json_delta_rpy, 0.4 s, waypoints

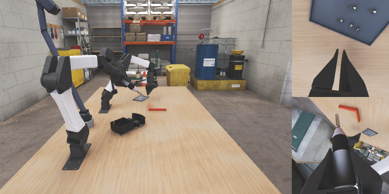R 266 14 258, 58 65 -50, -77 23 -60, 36. L 391 522 52, 11 -7 -99, 27 96 -4, 10. Camera 368 -1014 498, 0 96 -30, 100 -1 -1

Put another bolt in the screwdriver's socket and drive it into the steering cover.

{"right": {"position": {"x": 0.0, "y": 0.1, "z": 0.0}, "rotation": {"roll": 0.0, "pitch": 0.1, "yaw": -0.1}, "grip": 0.35}, "left": {"position": {"x": -20.8, "y": 35.4, "z": -9.4}, "rotation": {"roll": 2.9, "pitch": 2.5, "yaw": 0.6}}}
